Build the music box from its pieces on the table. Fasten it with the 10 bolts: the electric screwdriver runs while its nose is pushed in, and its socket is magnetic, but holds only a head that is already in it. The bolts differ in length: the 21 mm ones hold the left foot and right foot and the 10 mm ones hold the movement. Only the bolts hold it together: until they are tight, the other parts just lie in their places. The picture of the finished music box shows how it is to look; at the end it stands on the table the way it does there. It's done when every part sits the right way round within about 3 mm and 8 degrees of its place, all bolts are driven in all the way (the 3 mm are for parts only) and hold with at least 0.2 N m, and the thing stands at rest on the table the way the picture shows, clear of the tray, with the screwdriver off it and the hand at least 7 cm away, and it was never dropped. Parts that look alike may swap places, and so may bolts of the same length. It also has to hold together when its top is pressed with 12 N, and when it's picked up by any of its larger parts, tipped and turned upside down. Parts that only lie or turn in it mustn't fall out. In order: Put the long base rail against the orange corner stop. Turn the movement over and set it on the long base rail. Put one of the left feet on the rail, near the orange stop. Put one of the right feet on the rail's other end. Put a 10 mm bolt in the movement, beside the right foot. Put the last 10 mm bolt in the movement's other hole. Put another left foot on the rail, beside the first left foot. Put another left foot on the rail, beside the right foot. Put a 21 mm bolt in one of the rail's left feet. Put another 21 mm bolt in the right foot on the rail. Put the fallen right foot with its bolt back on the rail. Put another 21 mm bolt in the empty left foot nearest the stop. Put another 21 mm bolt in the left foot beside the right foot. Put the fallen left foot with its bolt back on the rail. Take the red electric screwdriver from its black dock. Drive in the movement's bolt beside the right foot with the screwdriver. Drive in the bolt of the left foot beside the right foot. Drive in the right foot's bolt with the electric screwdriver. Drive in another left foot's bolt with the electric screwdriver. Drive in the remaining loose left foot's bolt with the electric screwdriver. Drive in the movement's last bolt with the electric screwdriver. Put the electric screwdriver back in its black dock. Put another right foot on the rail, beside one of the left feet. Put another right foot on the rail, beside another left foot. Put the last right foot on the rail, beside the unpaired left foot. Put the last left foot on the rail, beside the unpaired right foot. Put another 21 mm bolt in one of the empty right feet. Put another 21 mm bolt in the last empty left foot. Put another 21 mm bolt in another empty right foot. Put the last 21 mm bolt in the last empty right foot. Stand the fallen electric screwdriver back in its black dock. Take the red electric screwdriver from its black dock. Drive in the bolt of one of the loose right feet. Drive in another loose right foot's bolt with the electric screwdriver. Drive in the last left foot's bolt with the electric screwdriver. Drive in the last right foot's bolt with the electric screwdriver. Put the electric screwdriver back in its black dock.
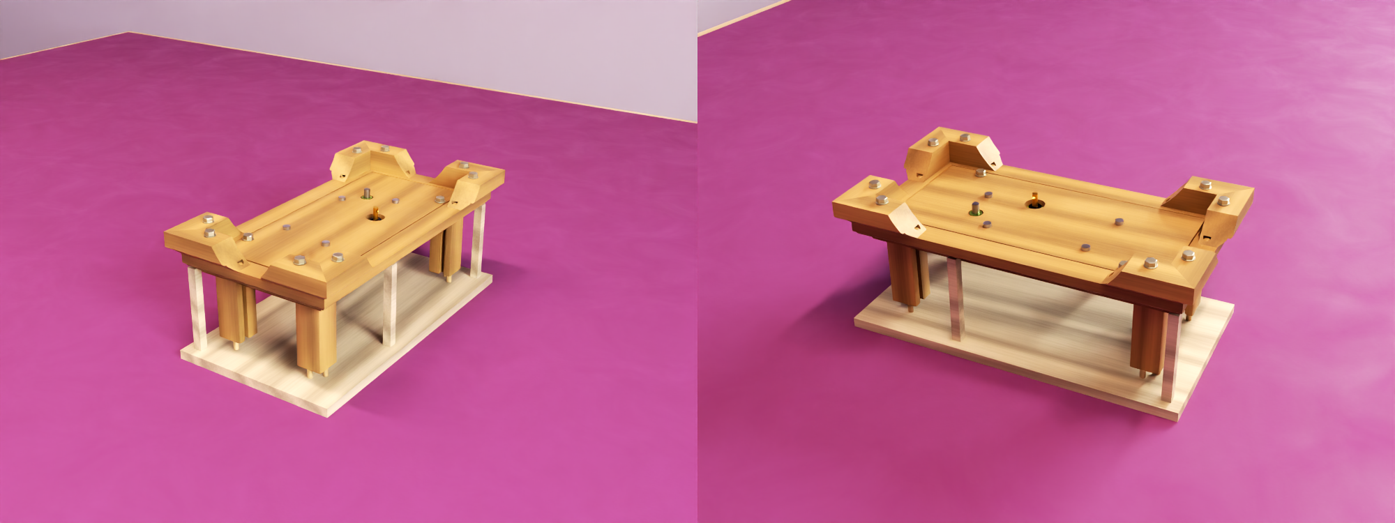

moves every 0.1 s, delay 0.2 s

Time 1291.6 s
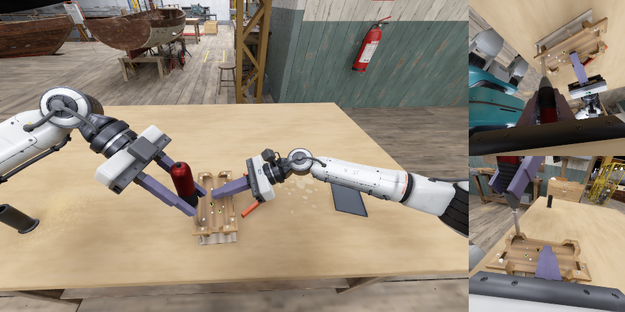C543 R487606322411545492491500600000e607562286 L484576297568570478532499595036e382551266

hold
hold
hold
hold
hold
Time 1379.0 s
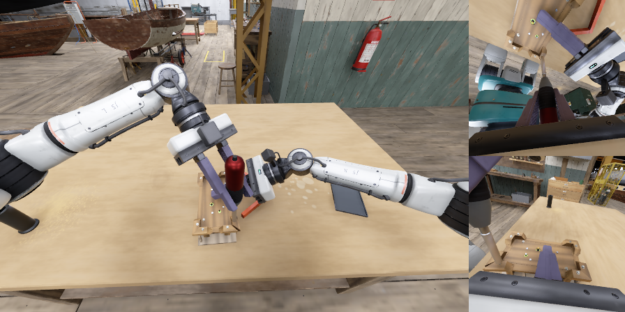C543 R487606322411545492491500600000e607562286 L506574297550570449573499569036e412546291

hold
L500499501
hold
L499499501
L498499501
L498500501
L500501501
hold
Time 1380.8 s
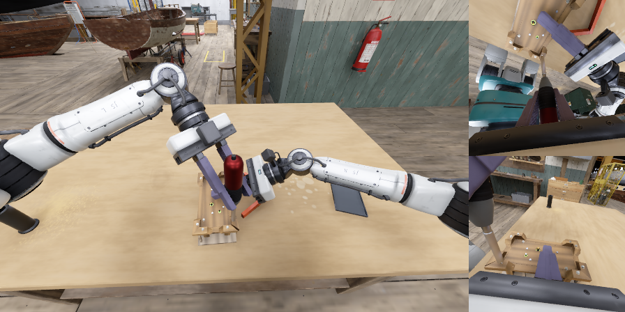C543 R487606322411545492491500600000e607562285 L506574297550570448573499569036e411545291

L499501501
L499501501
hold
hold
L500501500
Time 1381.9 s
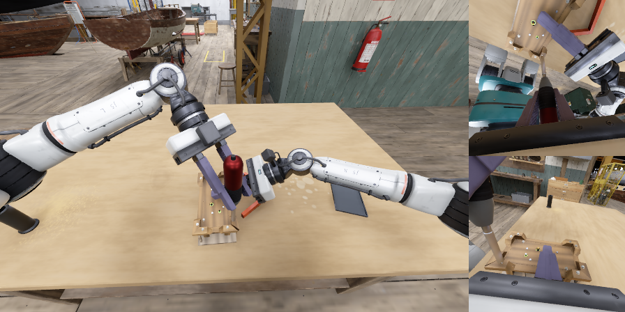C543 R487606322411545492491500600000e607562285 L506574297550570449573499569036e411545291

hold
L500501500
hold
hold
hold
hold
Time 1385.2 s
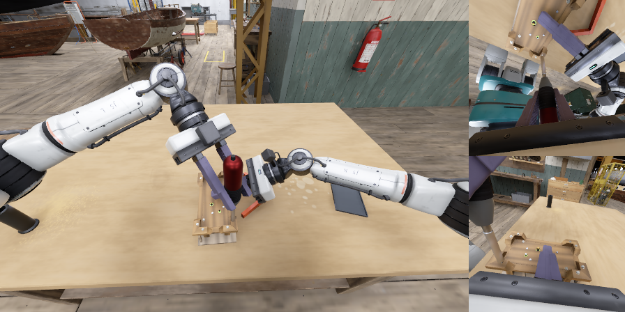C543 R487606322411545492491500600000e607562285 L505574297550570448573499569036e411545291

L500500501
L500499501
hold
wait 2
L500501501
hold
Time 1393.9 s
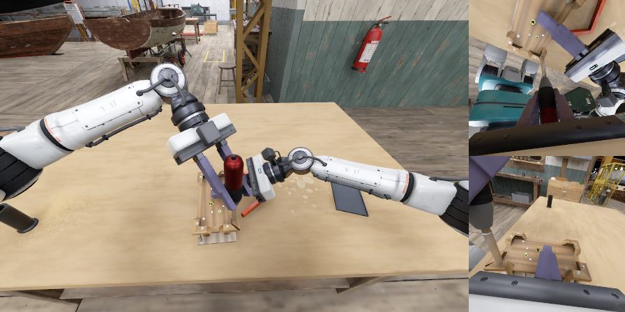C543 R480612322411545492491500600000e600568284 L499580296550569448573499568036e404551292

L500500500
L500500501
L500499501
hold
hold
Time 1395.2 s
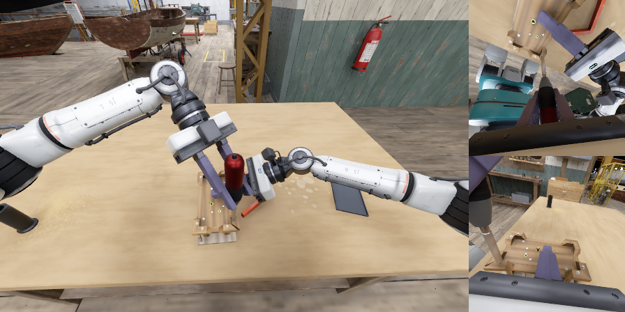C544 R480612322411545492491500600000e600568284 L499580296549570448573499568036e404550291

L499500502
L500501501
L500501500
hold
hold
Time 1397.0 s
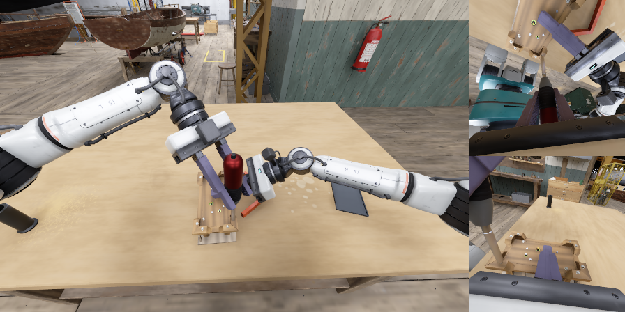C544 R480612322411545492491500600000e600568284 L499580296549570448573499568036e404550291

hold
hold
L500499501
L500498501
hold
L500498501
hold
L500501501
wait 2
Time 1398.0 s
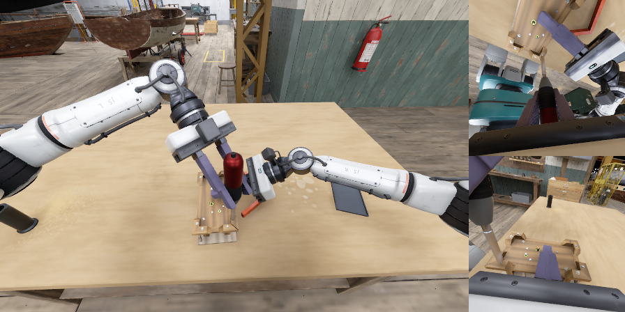C544 R480612322411545492491500600000e600568284 L499579296549570448573499568036e404550291

hold
L499500500
hold
hold
hold
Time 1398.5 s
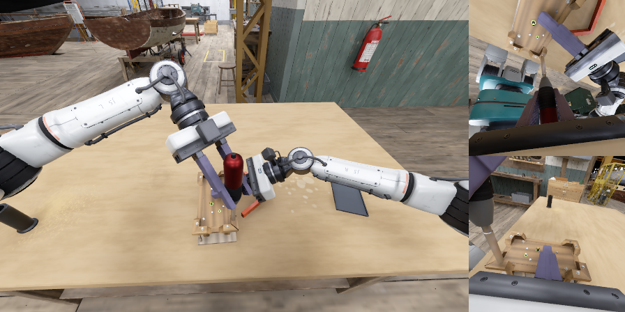C543 R480612322411545492491500600000e600568284 L499580296549570448573499568036e404550291

L500498501
hold
hold
hold
L500500501
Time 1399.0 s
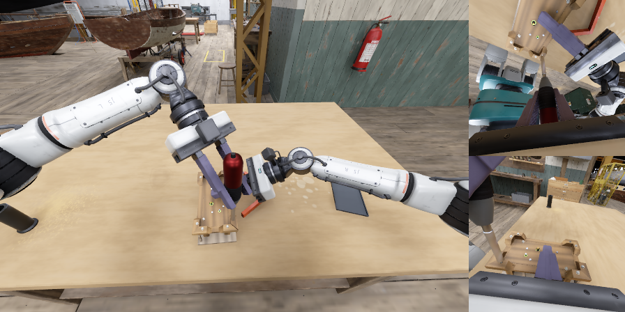C544 R480612322411545492491500600000e600568284 L499580296549570448573499568036e404550291

L500501501
hold
hold
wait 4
L499499500
L500498500
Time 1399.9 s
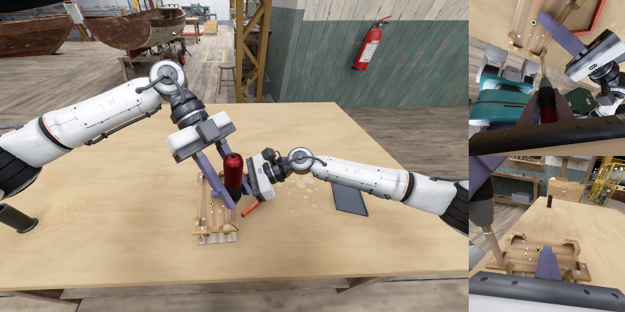C543 R480612322411545492491500600000e600568284 L499580296549570448573499568036e404550291

L500497501
hold
L500500500
L500501500
hold
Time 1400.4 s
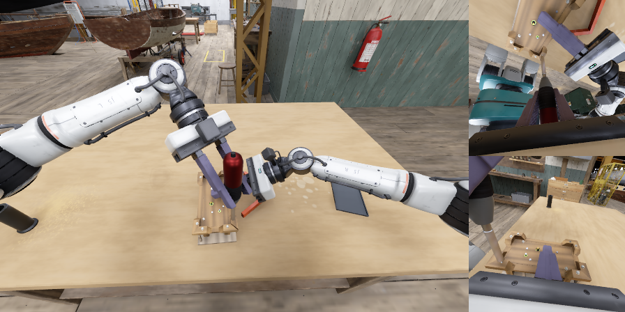C544 R480612322411545492491500600000e600568284 L499579296549570448573499568036e404550291

hold
hold
hold
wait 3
L500498501
L500497501
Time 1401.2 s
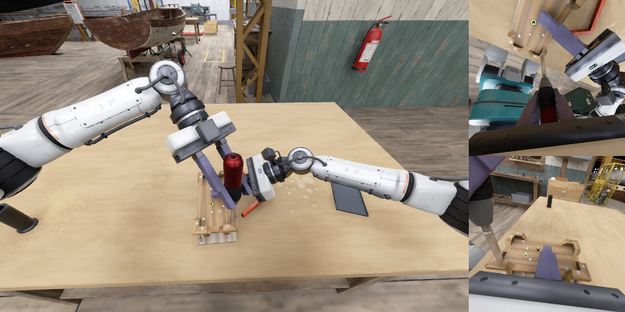C544 R480612322411545492491500600000e600568284 L499580296549570448573499568036e404550291

hold
hold
L500501500
L500502500
hold
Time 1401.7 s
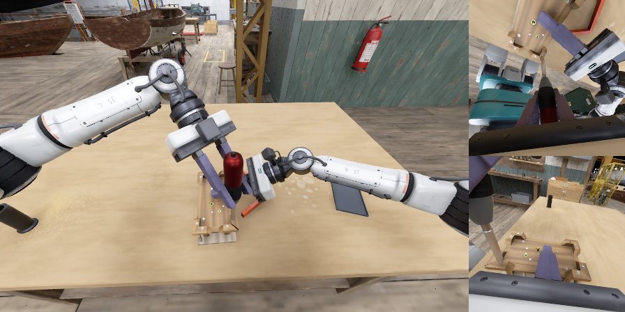C544 R480612322411545492491500600000e600568284 L499579296549570448573499568036e404550291

hold
hold
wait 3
L499498501
L499497501
hold
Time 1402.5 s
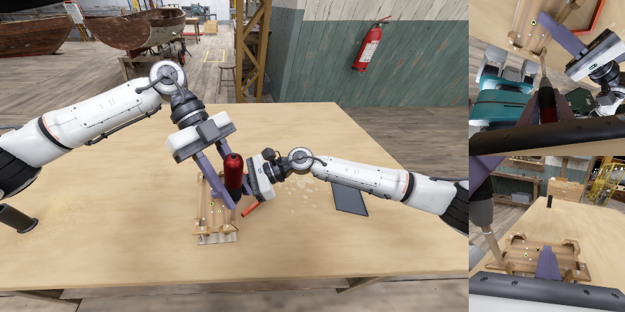C544 R480612322411545492491500600000e600568284 L499580296549570448573499568036e404550291

hold
L500500500
L500501500
hold
L499500501
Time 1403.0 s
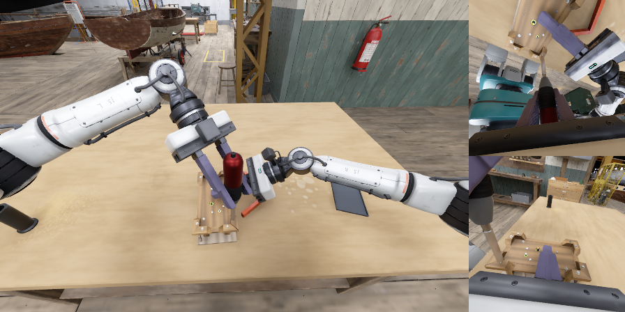C544 R480612322411545492491500600000e600568284 L499580296549570448573499568036e404550291

hold
hold
hold
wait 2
L500497501
hold
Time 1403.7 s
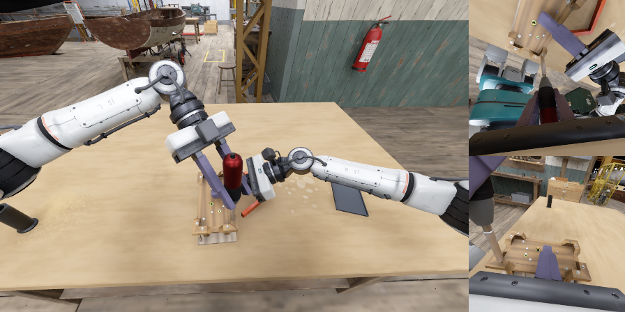C544 R480612322411545492491500600000e600568284 L498580296549570448573499568036e404550291

hold
L500500501
L500501501
L500502501
hold
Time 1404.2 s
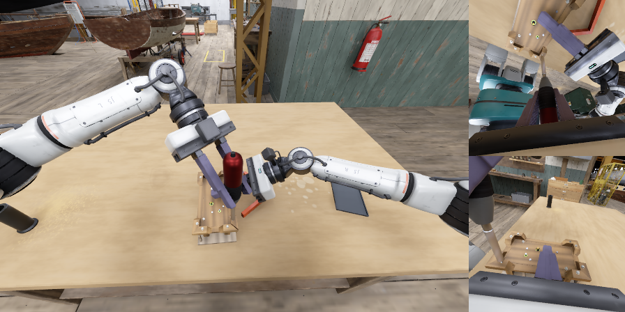C544 R480612322411545492491500600000e600568284 L498579296549570448573499568036e404550291

hold
hold
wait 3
L500498501
L500497501
hold
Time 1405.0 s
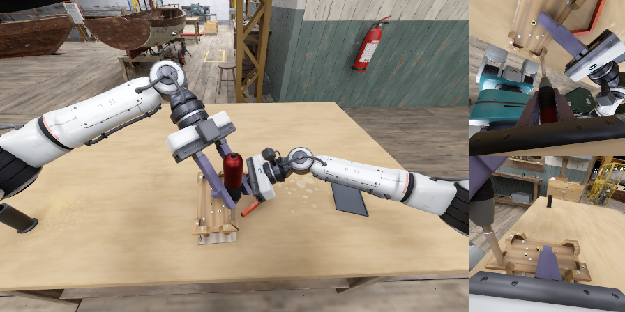C543 R480612322411545492491500600000e600568284 L499580297549570448573499568036e404550291

L499499500
L499501500
hold
hold
L500500501
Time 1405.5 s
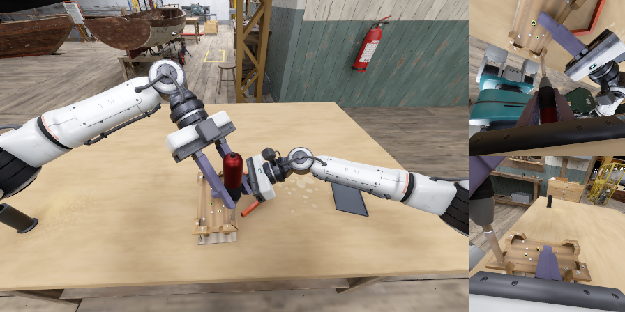C544 R480612322411545492491500600000e600568284 L498580296549570448573499568036e404550291

hold
hold
hold
hold
L500502500
L500504500
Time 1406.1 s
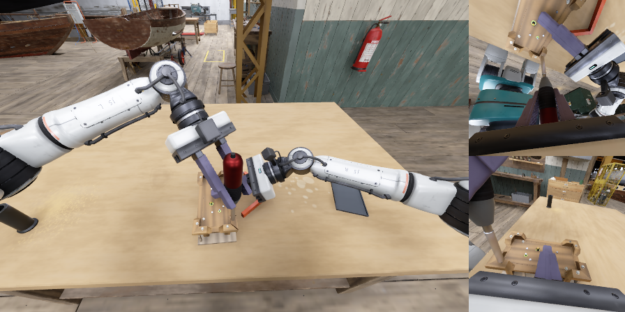C543 R480612322411545492491500600000e600568284 L498580296549570448573499568036e404550291

L500506500
hold
L500504501
L500505501
L499505500500500501500
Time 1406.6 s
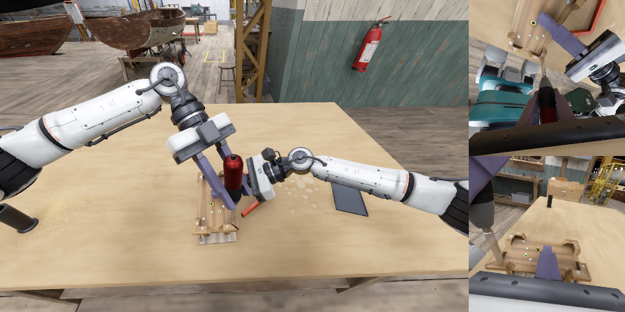C543 R480612322411545492491500600000e600568284 L499581296550570448573498568036e404551291

L499505500
hold
hold
L499505501
hold
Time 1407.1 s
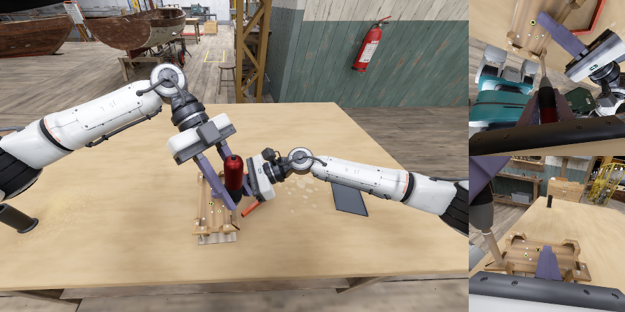C543 R480612322411545492491500600000e600568284 L499581296550569448573498568036e404551291

hold
hold
hold
hold
hold
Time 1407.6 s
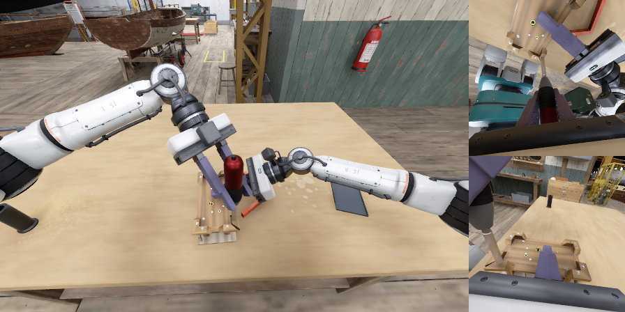C543 R480612322411545492491500600000e600568284 L499581296550569448573498568036e404551291

hold
L499504501
L500503501
L500502501
L500501501
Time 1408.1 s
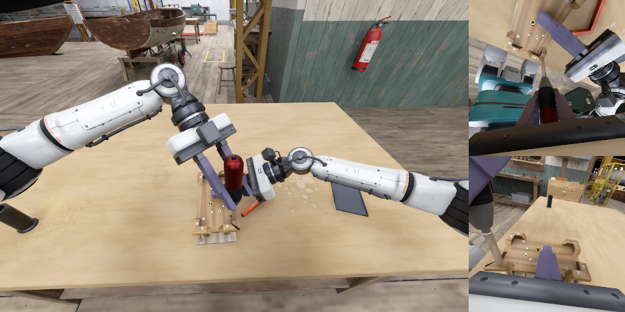C543 R480612322411545492491500600000e600568284 L499581296550570448573499568036e404551292

L500501500
L499501500
L499501500
hold
hold
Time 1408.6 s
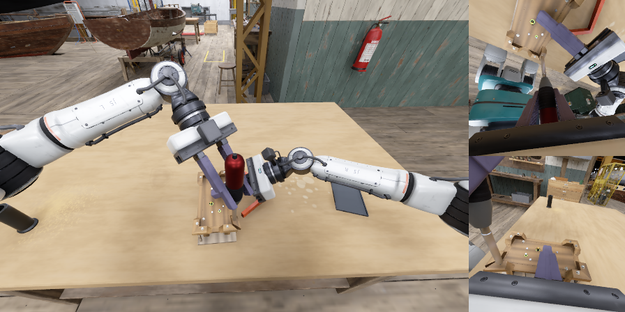C543 R480612322411545492491500600000e600568284 L499580296550570448573499568036e404550292

L499501501
hold
hold
L500501500
hold
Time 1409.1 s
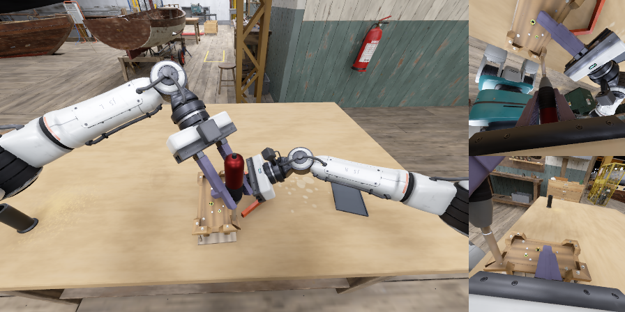C543 R480612322411545492491500600000e600568284 L499580296549570448573499568036e404550292

L500500500
L500499501
L499499501
L498499501
L499500500
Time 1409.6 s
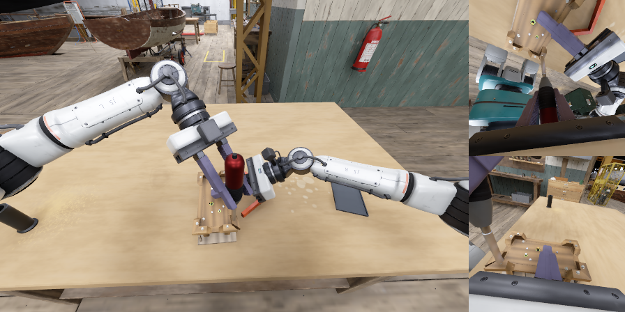C543 R480612322411545492491500600000e600568284 L499580296549570448573499568036e404550292

L500501500
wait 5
L500501501
L500500501
L500499501
hold
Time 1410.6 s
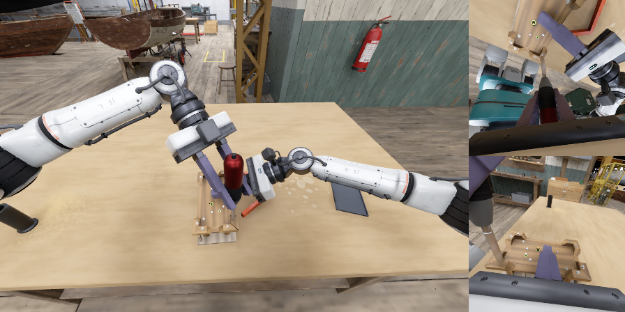C543 R480612322411545492491500600000e600568284 L499580296549570448573499568036e404550292

hold
L500500501
L500501501
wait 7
L500500501
L499499500
hold
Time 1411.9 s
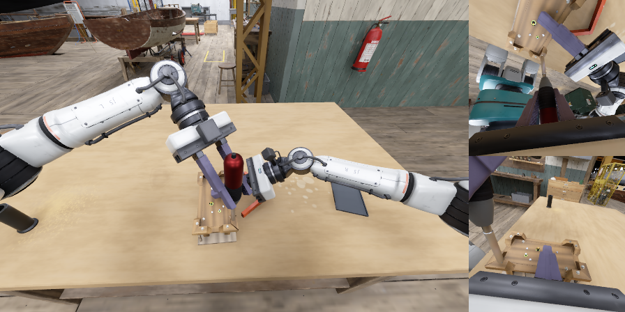C543 R480612322411545492491500600000e600568284 L499580296549570448573499568036e404550292

hold
L500501501
hold
hold
hold
hold
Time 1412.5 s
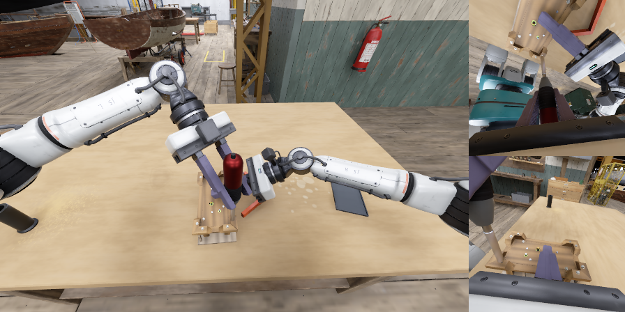C543 R480612322411545492491500600000e600568284 L498580296549570448573499568036e404550291

hold
hold
hold
L500500501
L500499501
hold
hold
L500500501
L500501501
L500502501
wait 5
L500500501
L500499501
L501499501
hold
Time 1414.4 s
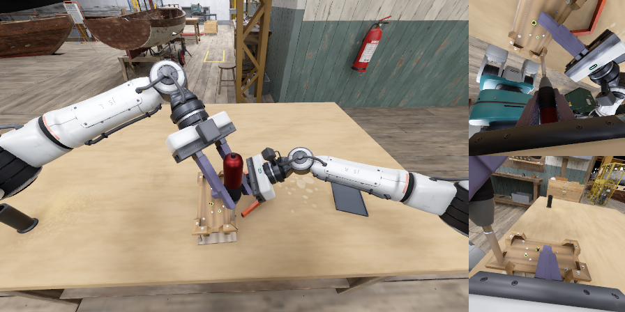C543 R480612322411545492491500600000e600568284 L498580296549570448573499568036e404550292

L500500501
L500501501
L500502501
hold
hold
hold
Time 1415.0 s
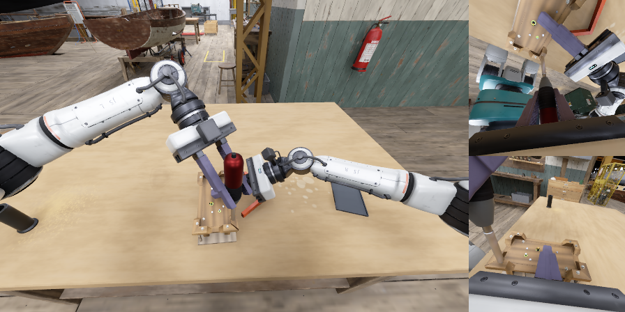C543 R480612322411545492491500600000e600568284 L499580297549570448573499568036e404550292

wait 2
L500501501
L500499501
L500498500
L500499499
L500499499
L500500499
L500501500
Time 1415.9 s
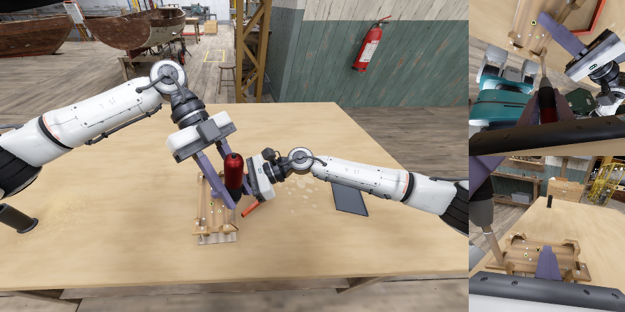C544 R480612322411545492491500600000e600568284 L499580296549570448573499568036e404550291

hold
hold
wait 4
L500500501
L500499501
L500498502
